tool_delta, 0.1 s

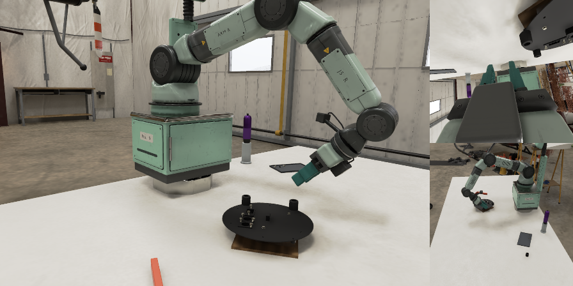R 226 229 757, -52 70 48, -68 0 -73, 33. Camera 1091, 0 19 98, 100 -2 0

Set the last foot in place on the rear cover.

R509449490493510492500
